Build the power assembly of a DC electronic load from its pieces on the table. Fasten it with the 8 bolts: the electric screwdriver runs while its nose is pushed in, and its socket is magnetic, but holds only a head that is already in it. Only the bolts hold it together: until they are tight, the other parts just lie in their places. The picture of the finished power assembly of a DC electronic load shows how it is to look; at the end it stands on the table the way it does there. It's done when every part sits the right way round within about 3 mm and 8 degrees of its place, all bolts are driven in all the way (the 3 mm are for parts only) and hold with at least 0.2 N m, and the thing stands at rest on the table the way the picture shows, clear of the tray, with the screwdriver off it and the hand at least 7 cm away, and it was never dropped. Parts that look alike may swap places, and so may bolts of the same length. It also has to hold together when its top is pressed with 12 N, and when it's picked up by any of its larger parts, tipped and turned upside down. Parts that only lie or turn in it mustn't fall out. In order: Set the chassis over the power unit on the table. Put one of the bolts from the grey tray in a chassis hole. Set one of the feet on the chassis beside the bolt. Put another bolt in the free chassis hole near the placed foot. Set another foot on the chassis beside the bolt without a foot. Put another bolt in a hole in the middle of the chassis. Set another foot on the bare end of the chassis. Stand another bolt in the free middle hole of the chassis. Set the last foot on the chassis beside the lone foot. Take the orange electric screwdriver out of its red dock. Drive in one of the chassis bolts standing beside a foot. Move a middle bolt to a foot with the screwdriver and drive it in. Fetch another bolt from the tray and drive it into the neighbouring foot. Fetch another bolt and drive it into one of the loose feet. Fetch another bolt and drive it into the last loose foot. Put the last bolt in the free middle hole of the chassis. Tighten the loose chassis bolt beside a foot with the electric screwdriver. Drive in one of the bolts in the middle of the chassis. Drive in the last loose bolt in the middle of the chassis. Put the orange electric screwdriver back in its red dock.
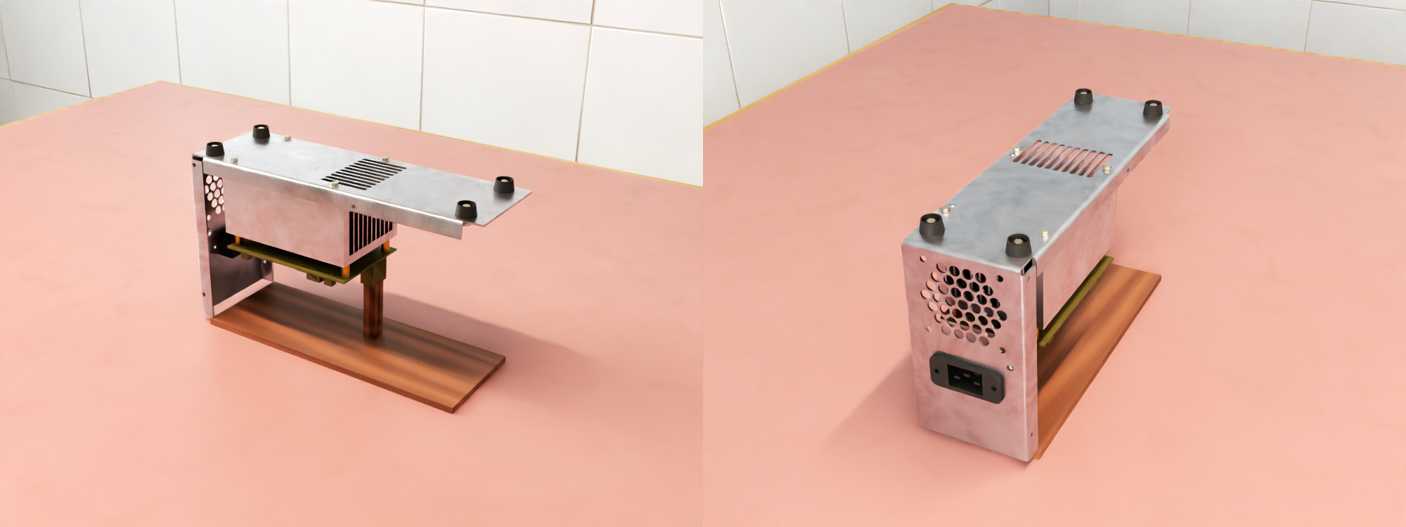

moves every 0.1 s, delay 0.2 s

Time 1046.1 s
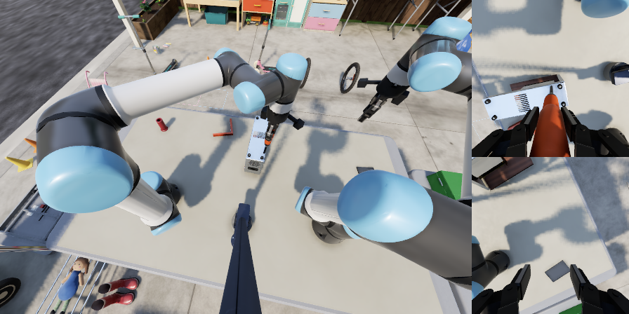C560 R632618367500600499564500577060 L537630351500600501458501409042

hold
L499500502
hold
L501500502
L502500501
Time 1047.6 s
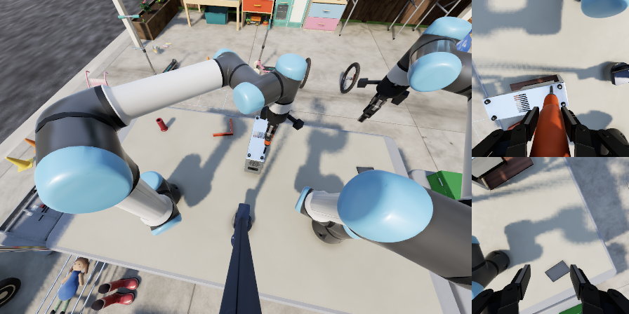C560 R632618367500600499564500577060 L537630351501600501458501409042

hold
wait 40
L499501500
L499503500
L499504500
L500505499
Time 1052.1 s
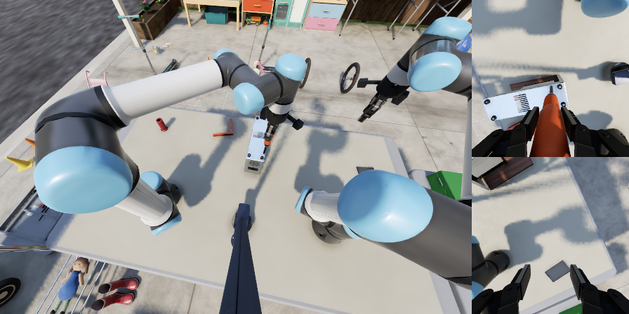C560 R632618367500600499564500577060 L537630351501600501458501409042

hold
L501503499499500500500
hold
L502503500
L501503501
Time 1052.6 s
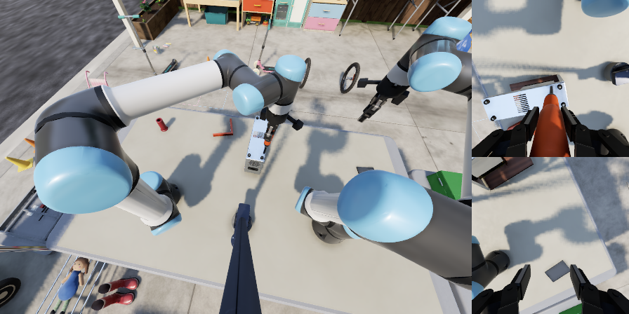C560 R632617367500600499564500577060 L537631351501600501458501409042

L501504501
L499504501
hold
L498503500
L499503499
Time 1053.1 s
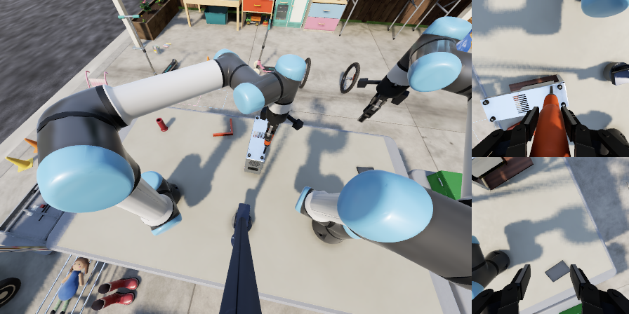C560 R632617367500600499564500577060 L537631351501600500458500409042

L499503498
L500504497
L501504498
L502503499
L501503500
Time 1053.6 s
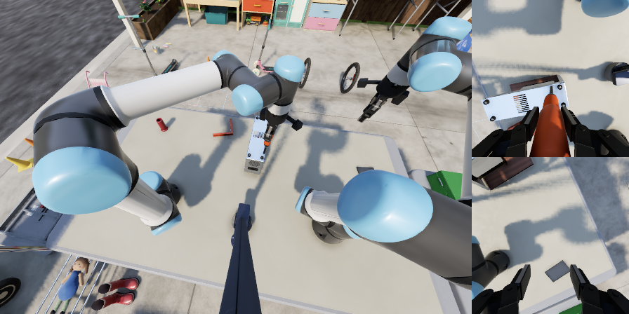C560 R632617367500600499564500577060 L537631351501600501458501409042

L500504500
hold
L500503500
hold
hold
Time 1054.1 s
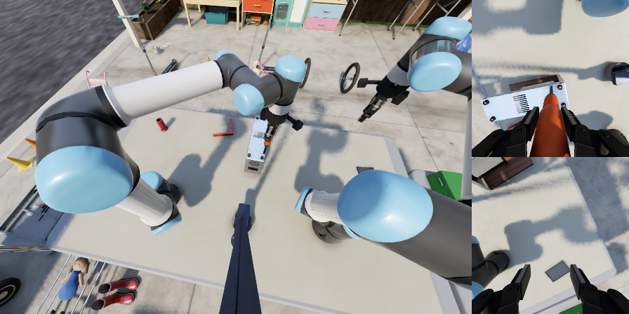C560 R632617367500600499564500577060 L537631351501600500458501409042

hold
hold
hold
hold
hold
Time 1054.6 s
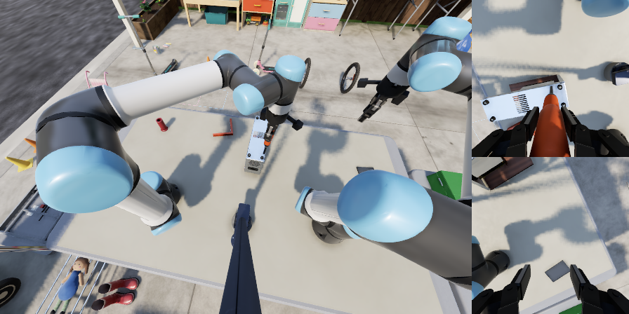C560 R632617367500600499564500577060 L537631351501600500458501409042

hold
hold
hold
hold
hold
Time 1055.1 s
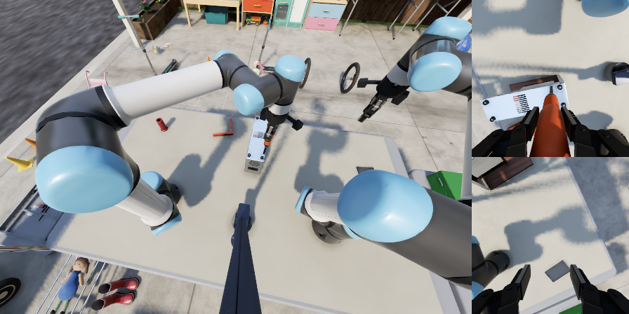C560 R632617367500600499564500577060 L537632351501600500458501409042

hold
hold
hold
hold
hold
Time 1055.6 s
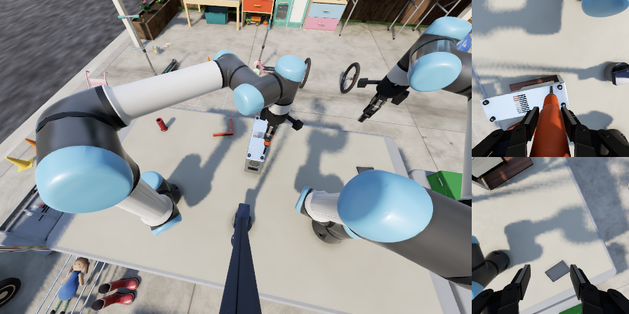C560 R632617367500600499564500577060 L537632351501600500458501409042

hold
hold
hold
hold
hold
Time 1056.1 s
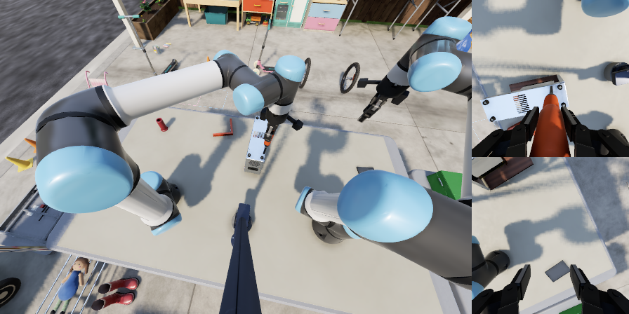C560 R632617367500600499564500577060 L537632351501600500458501409042

hold
hold
hold
hold
hold
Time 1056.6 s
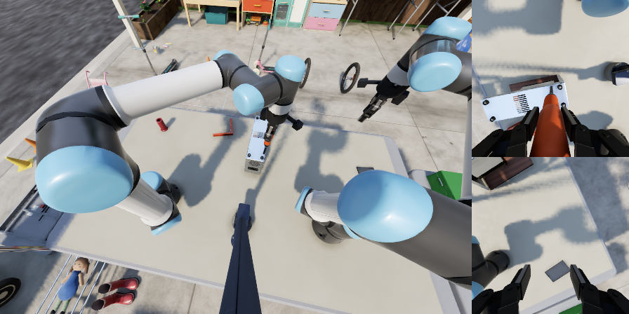C560 R632617367500600499564500577060 L537632351501600500458501409042

hold
hold
hold
hold
hold
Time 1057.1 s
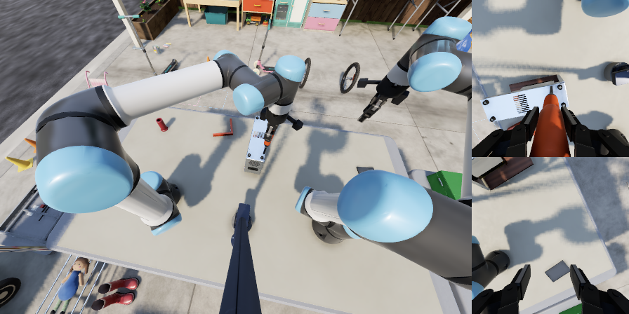C560 R632617367500600499564500577060 L537632351501600500458501409042

hold
hold
hold
hold
hold
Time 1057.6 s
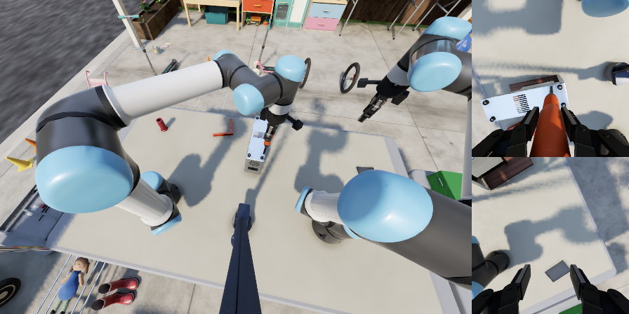C560 R632617367500600499564500577060 L537632351501600500458501409042

hold
hold
hold
hold
hold
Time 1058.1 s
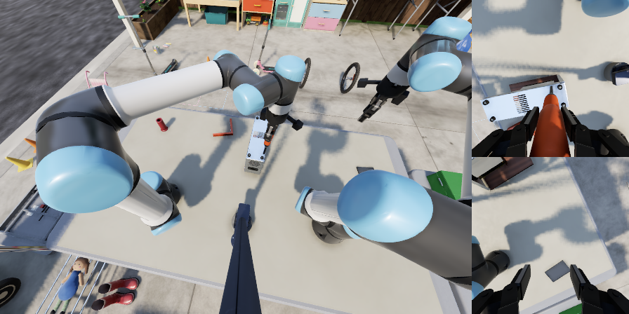C560 R632617367500600499564500577060 L537632351501600500458501409042

hold
hold
hold
hold
hold
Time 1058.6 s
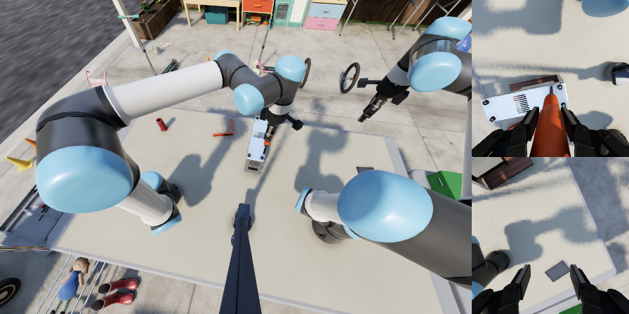C560 R632617367500600499564500577060 L537632351501600500458501409042

hold
hold
hold
hold
hold
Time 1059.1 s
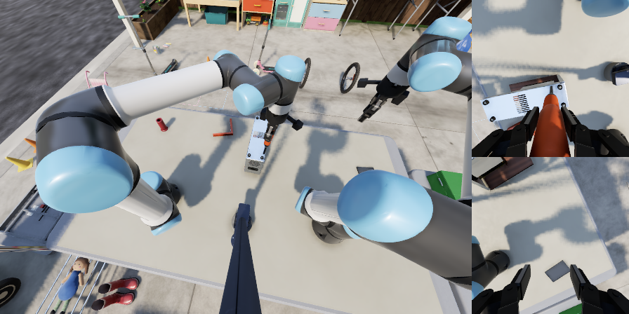C560 R632617367500600499564500577060 L537632351501600500458501409042

hold
hold
hold
hold
hold
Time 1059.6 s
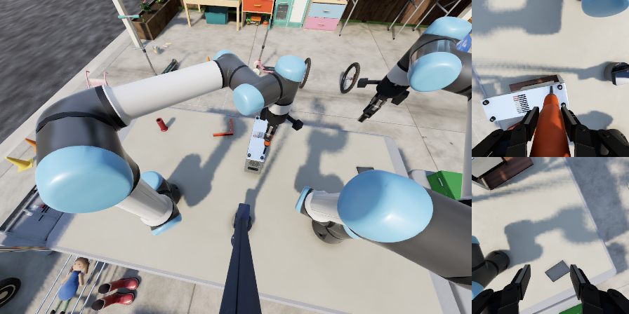C560 R632617367500600499564500577060 L537632351501600500458501409042

hold
hold
hold
hold
hold
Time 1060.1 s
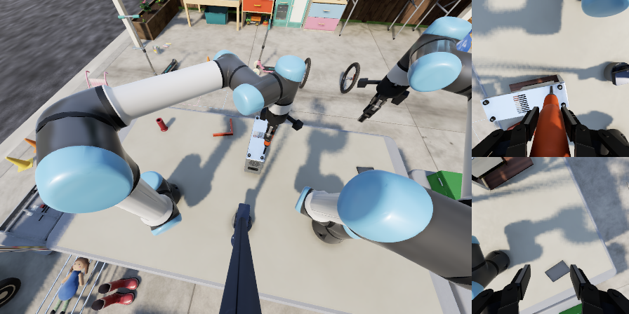C560 R632617367500600499564500577060 L537632351501600500458501409042

hold
hold
hold
hold
hold
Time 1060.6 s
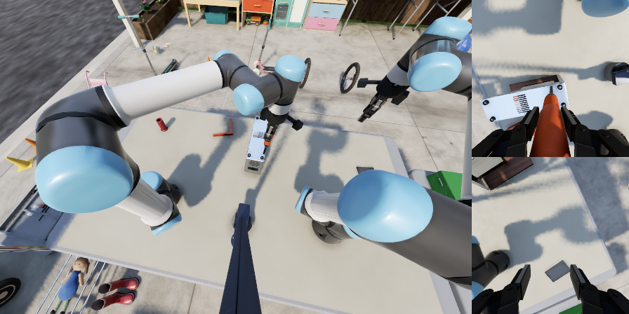C560 R632617367500600499564500577060 L537632351501600500458501409042

hold
hold
hold
hold
hold
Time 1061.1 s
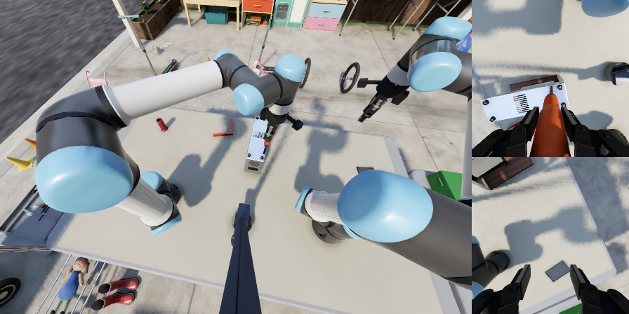C560 R632617367500600499564500577060 L537632351501600500458501409042

hold
hold
hold
hold
L499504500
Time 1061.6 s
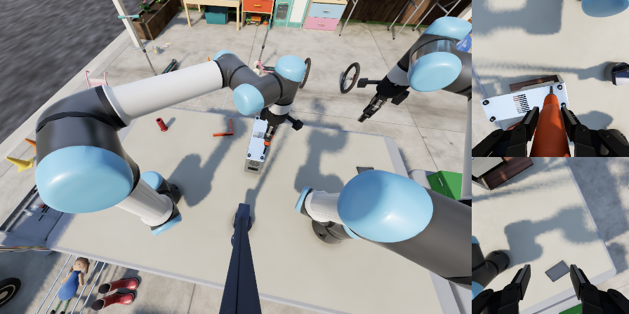C560 R632617367500600499564500577060 L537632351501600500458501409042

hold
L499504500
hold
hold
hold
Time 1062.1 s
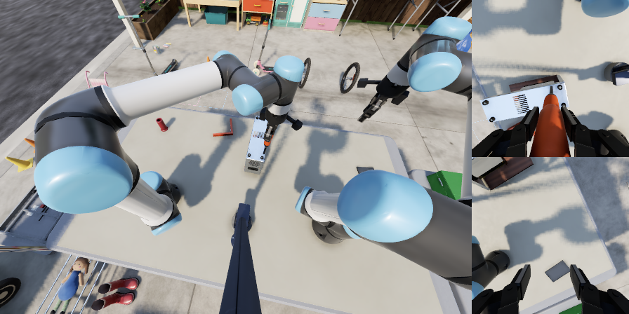C560 R632617367500600499564500577060 L537632351502600500458501409042

L499504499
hold
hold
L500504500
L500504500500501501500
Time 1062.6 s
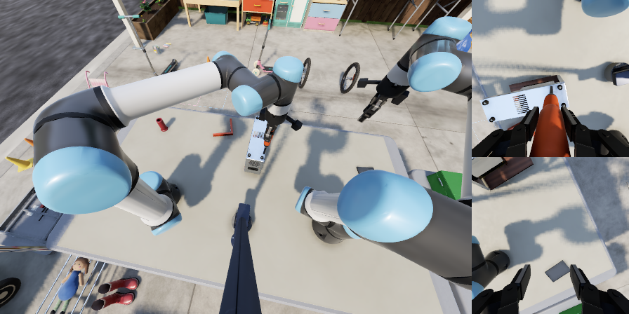C560 R632617367500600499564500577060 L537632351502600500458501409042

hold
L499504500
hold
hold
L500504500
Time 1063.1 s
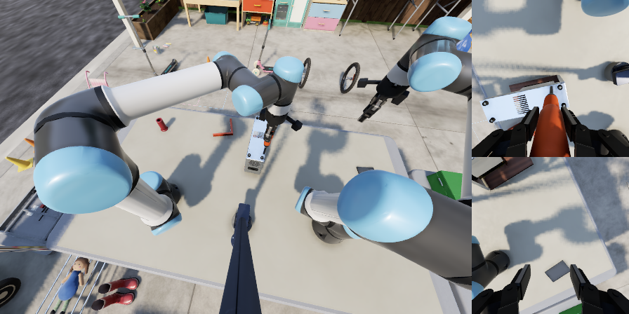C560 R632617367500600499564500577060 L537632351502600500457501410042

L500500500500500500500
hold
hold
hold
hold
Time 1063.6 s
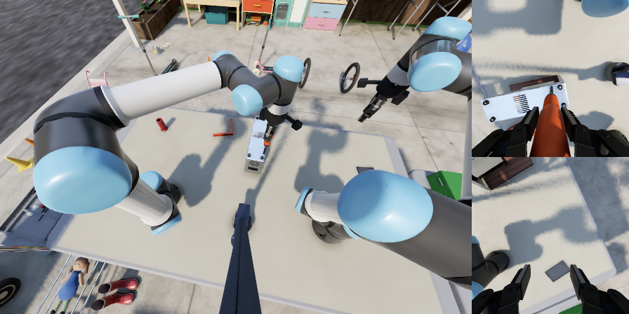C560 R632618367500600499564500577060 L537632351502600500458501409042

L500501500
hold
hold
hold
hold
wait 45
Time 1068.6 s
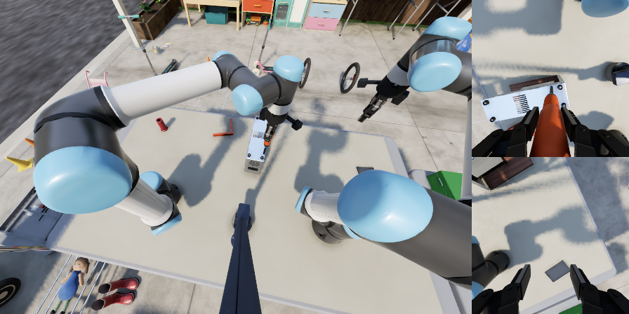C560 R632617367500600499564500577060 L537632351502600500458501409042

hold
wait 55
L500498500
L500492500
L498485503
L496480509
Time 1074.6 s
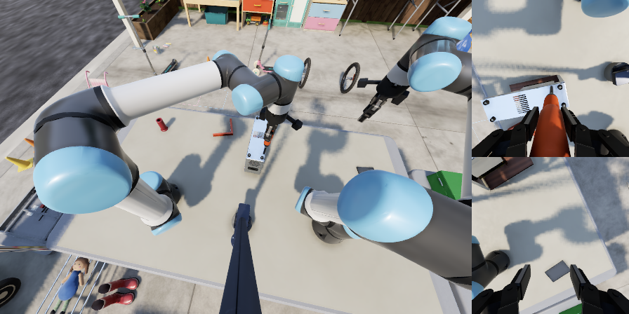C560 R632618367500600499564500577060 L537631351502600500458501409042

L493485520
L489491530
L485494539
L483494544500500501500
L484495542
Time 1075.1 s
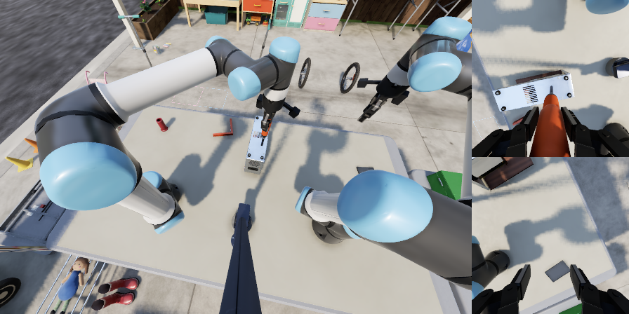C560 R632618367500600499564500577060 L533624361502600500458501409042

L486496536
L489502527
L493511518
L497515509
L499512502
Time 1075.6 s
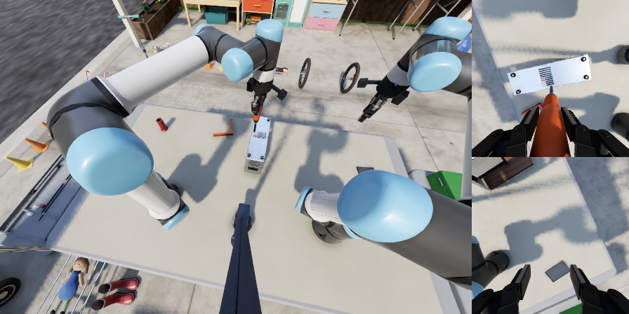C560 R632618367500600499564500577060 L525624380501600500458500409042

L499506499
hold
L500499500
hold
hold
hold
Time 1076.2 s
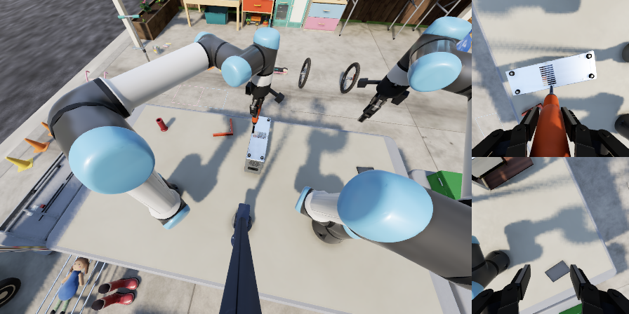C560 R632618367500600499564500577060 L525629381501600500458501409042

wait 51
L500500500
L500502500
L500504500
L500504500
L500503500
L500499500
hold
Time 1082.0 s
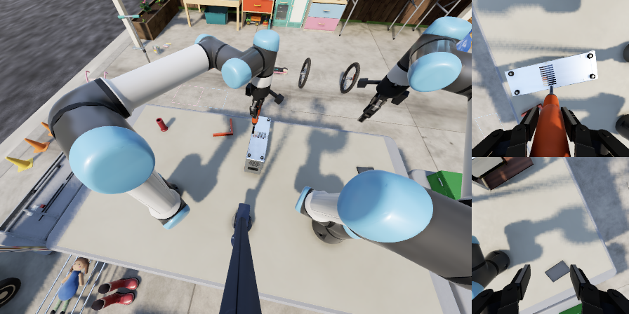C560 R632617367500600499564500577060 L525630381501600500458501409042

hold
hold
hold
hold
hold
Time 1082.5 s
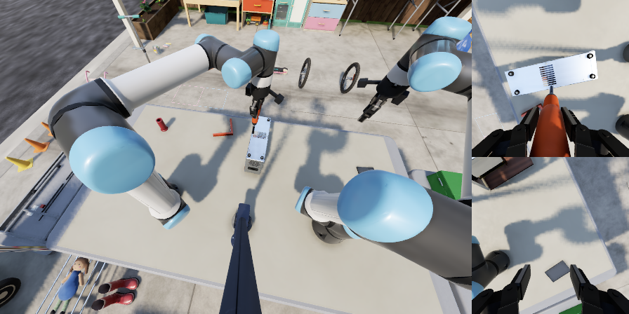C560 R632618367500600499564500577060 L525630382501600500458501409042

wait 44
L500500500
L499502500
L499504499
L500505499
L501503499
hold
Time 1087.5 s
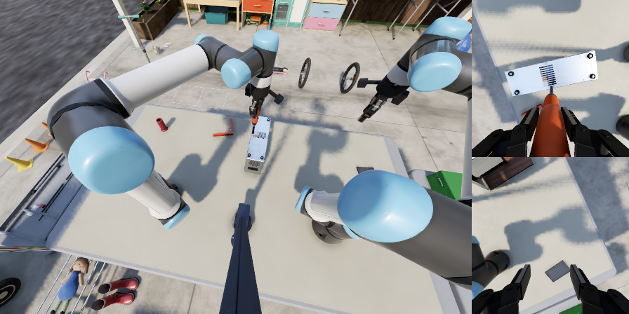C560 R632617367500600499564500577060 L524630381502600500458501409042

L501503500
L501503501
hold
L500503501
L499503501
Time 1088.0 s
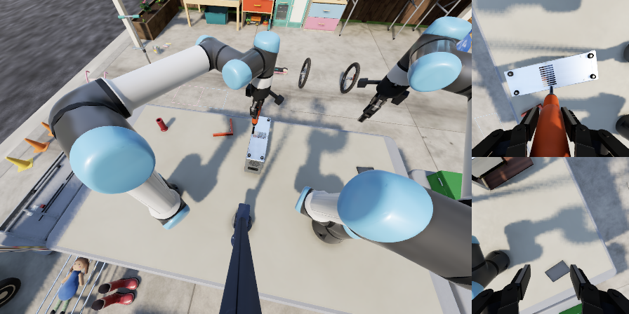C560 R632617367500600499564500577060 L525631381501600500458500409042

L498503500
hold
L500503499
hold
L501503498
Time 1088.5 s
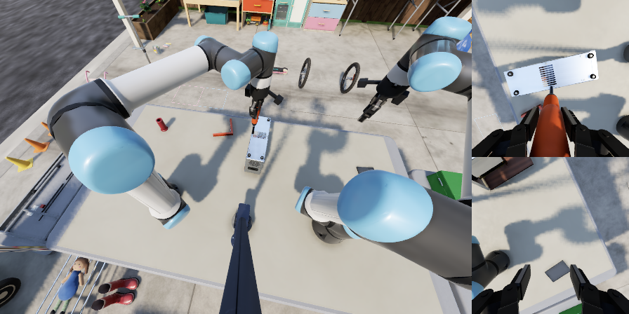C560 R632617367500600499564500577060 L524631382502600500458501409042

L501503499
L500503500
L500503501
hold
L500503500
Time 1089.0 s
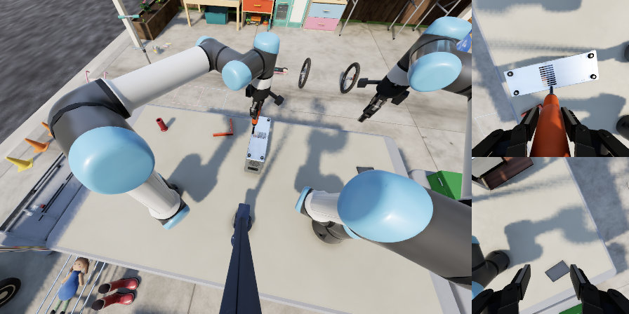C560 R632617367500600499564500577060 L525631381501600500458501409042

L500503500
hold
hold
hold
hold
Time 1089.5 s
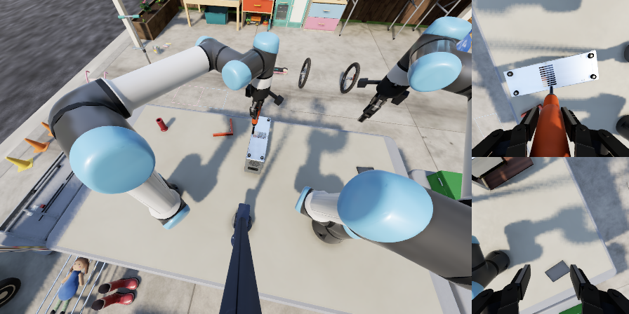C560 R632617367500600499564500577060 L525631381501600500458501409042

hold
hold
hold
hold
hold
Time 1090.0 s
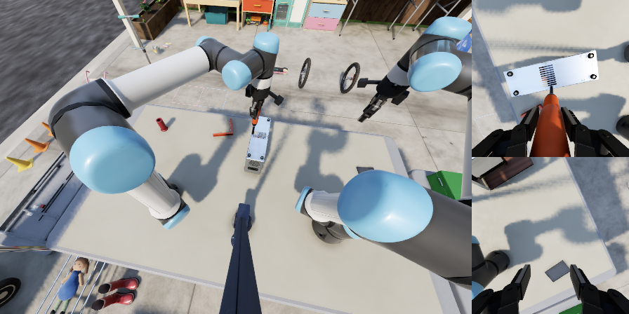C560 R632617367500600499564500577060 L525631381501600500458501409042

hold
hold
hold
hold
hold
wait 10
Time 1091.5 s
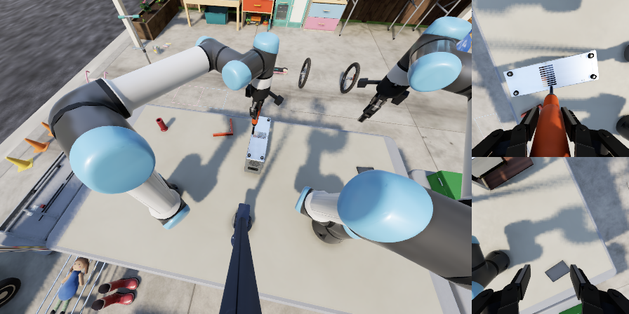C560 R632617367500600499564500577060 L525631381501600500458501409042

hold
hold
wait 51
L500503500
hold
L499504500
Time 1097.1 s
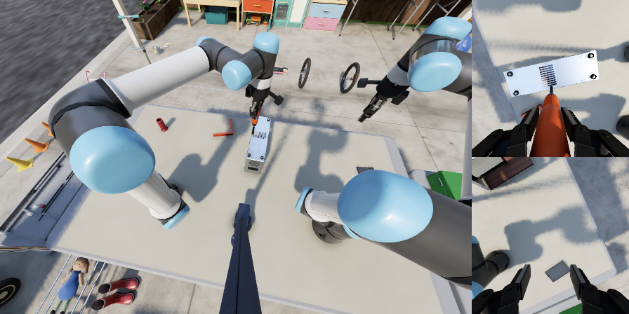C560 R632617367500600499564500577060 L525631381501600500458501409042

hold
L500503500
hold
L500504500
hold
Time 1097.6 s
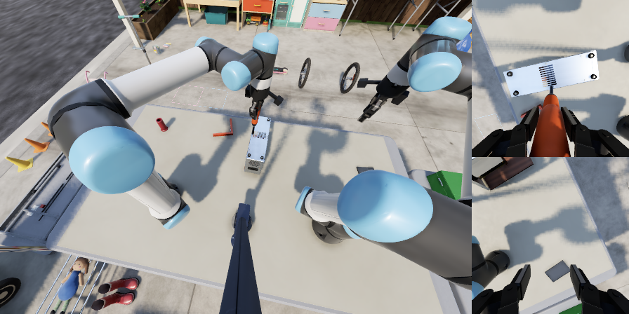C560 R632617367500600499564500577060 L525632381501600500458501409042

hold
hold
L500504500
hold
hold
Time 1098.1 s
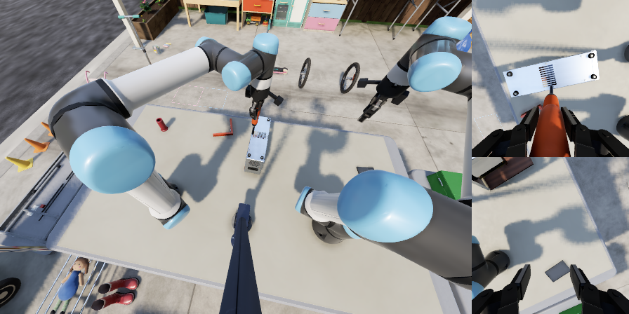C560 R632617367500600499564500577060 L525632381501600500458501409042

L500504500
L500504500500501500500
hold
hold
hold
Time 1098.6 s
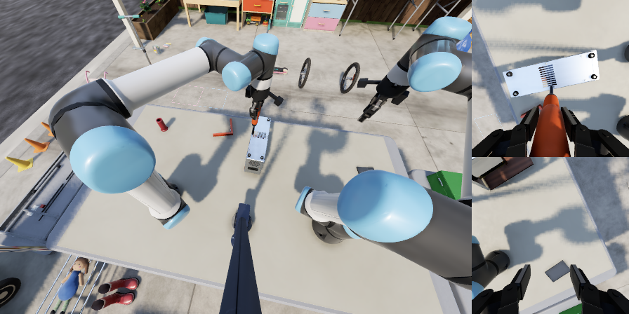C560 R632617367500600499564500577060 L525632382501600500457500410042

L500504500
L500499500500501500500
hold
hold
hold
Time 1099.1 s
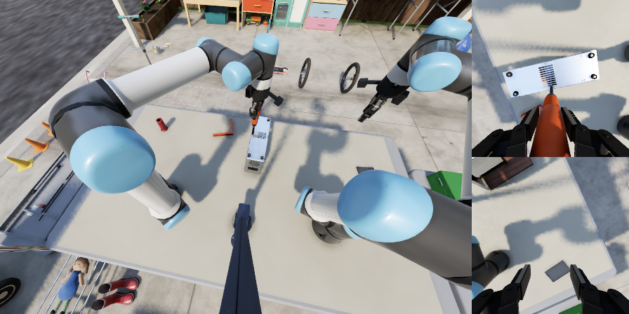C560 R632617367500600499564500577060 L525632381501600500457500410042

hold
hold
hold
hold
hold
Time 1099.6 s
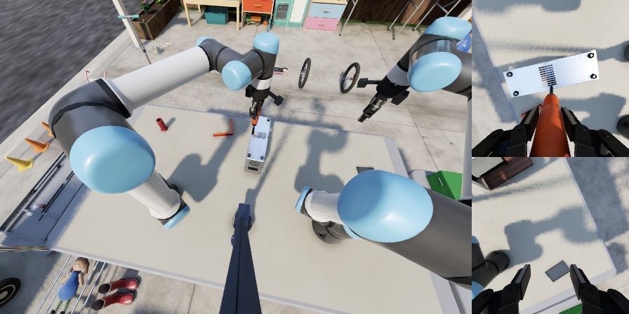C560 R632618367500600499564500577060 L525632381501600500457500410042

hold
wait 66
L500501500
L500495500
L501488499
L508481498
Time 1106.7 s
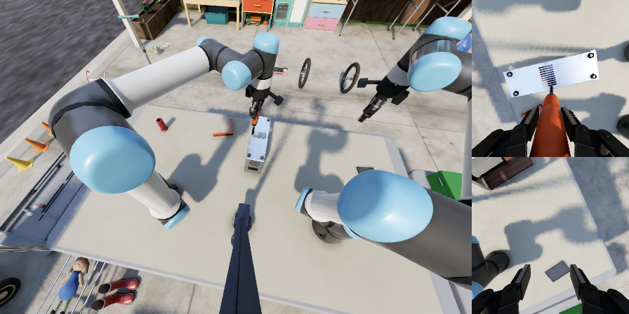C560 R632618367500600499564500577060 L525632381501600500457500410042

L517480496
L529485493500499500500
L537491491
L534501492
L524509495
